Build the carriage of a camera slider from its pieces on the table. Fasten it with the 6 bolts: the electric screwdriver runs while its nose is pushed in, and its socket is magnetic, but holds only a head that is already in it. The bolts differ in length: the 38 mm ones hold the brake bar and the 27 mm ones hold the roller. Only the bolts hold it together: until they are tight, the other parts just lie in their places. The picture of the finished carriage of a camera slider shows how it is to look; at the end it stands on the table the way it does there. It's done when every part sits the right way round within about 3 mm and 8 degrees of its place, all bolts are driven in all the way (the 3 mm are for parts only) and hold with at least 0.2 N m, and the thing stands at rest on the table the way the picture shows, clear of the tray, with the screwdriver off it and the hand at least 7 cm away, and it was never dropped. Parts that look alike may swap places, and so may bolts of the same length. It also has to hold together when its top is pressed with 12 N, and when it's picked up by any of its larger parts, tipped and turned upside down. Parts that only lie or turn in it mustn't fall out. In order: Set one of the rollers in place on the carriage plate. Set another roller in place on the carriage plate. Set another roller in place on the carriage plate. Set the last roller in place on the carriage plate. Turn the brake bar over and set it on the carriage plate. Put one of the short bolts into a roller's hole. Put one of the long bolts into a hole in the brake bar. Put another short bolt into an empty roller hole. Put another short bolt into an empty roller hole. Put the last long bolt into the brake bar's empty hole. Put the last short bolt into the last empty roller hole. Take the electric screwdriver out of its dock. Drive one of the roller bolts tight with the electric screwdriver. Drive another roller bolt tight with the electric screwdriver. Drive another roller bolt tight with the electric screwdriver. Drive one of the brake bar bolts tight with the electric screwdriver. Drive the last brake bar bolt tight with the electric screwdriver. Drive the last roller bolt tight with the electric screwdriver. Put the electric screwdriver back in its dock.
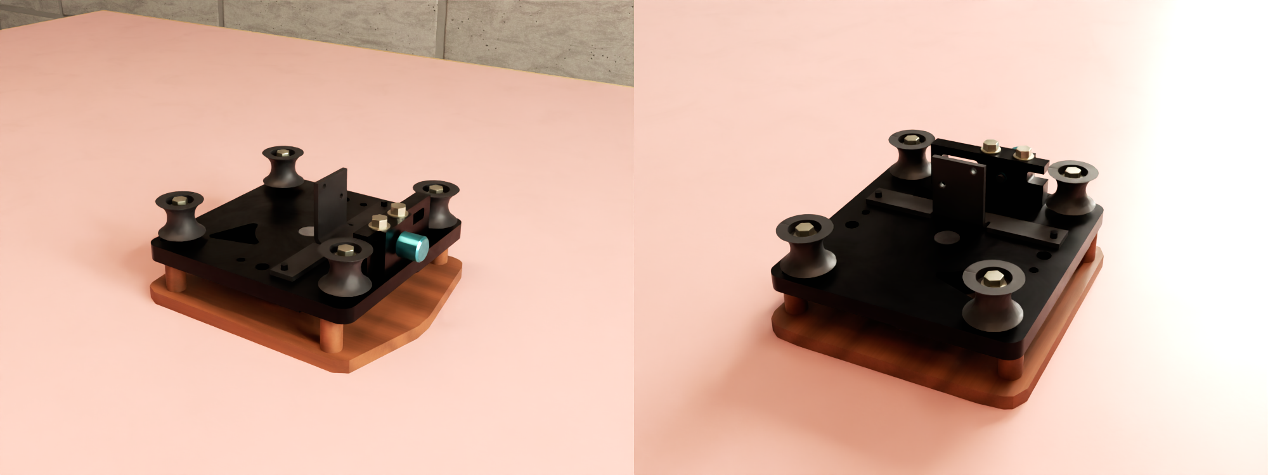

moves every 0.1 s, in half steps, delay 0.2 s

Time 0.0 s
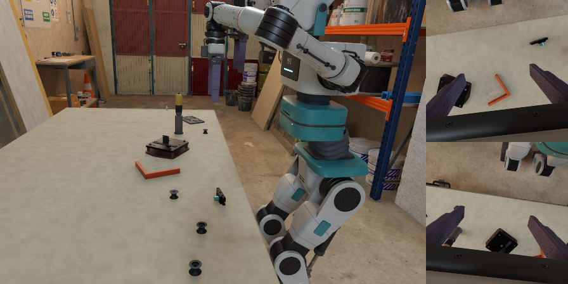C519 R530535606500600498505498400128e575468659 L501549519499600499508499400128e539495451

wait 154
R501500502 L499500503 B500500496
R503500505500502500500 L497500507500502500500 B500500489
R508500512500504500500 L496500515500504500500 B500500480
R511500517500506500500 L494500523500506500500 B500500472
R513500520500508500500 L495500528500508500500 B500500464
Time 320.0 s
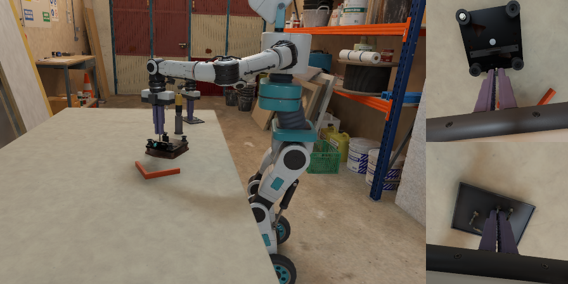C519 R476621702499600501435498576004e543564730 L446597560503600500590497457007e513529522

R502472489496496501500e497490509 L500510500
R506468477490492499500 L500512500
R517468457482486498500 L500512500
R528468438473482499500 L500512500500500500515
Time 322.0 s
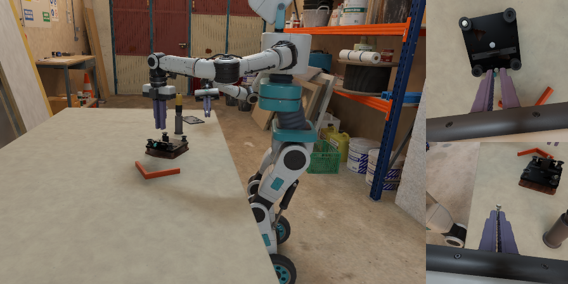C519 R505596640503554416401515506004e563583721 L448590562503600501589498454013e513528522

R500500500 L540484570513528498500
L541490576514532500500
L544494576514532500500
L546492575514532500500
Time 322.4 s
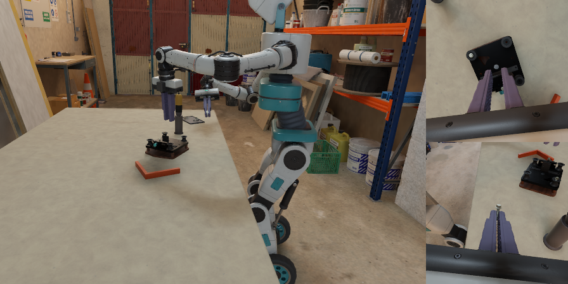C519 R505596640503553415401515506004e563583720 L455585577505600508578502437019e513526521

L549494573516532502500
L550496570516532502500
L547496570516532502500
L545496574517532503500
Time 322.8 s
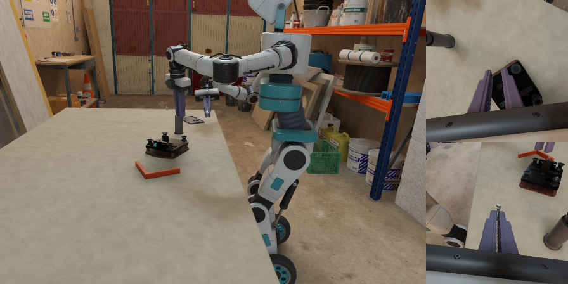C519 R505596640503553415401515506004e563583720 L466584594507598518560510420019e513528522

L543494575516532506500
L545490574516532506500
L549492573516532506500
L552494574516530506500
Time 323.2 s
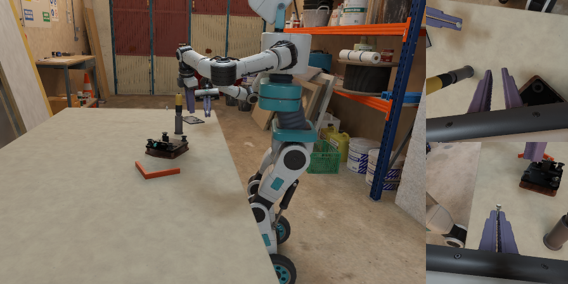C519 R505596640503553415401515506004e563583720 L477582611509596527537522410019e511530525

L550496570516528506500
L542498566514526507500e488510522
L532504558512522507500
L525510548511516505500
